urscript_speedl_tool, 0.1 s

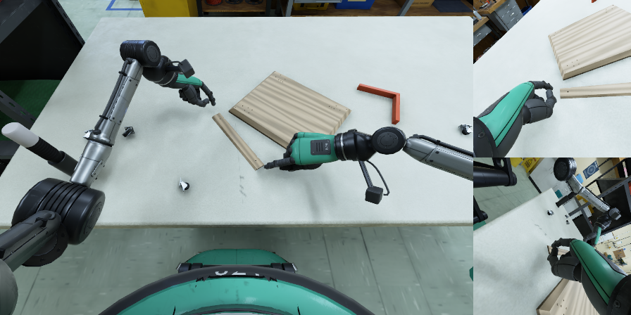R 143 474 254, -19 94 28, -98 -20 1, 0, tips 32 78 94, 29 110 121, 5 41 64, -10 38 58, -22 37 55. L -118 458 423, 8 96 -27, -50 -20 -84, 0, tips 32 -78 94, 29 -110 121, 5 -40 64, -10 -37 59, -22 -37 54. Base. Head 0 52. Camera 504, 0 87 50, 100 0 0

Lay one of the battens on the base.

speedl(in_tool([0.007, -0.027, -0.016, 0.13, 0.19, 0.91]), a=5) # right
rq_move(255) # right
set_thumb([0.000, 0.000, 0.000]) # right
set_index([0.000, 0.000, 0.000]) # right
set_middle([0.000, 0.000, 0.000]) # right
set_ring([0.000, 0.000, 0.000]) # right
set_little([0.000, 0.000, 0.000]) # right
speedl(in_tool([0.005, 0.011, 0.027, 0.43, -0.19, -0.02]), a=5) # left
rq_move(255) # left
set_thumb([0.000, 0.000, 0.000]) # left
set_index([0.000, 0.000, 0.000]) # left
set_middle([0.000, 0.000, 0.000]) # left
set_ring([0.000, 0.000, 0.000]) # left
set_little([0.000, 0.000, 0.000]) # left
set_base([0.000, 0.000, 0.00])
set_head([0.00, 0.00])
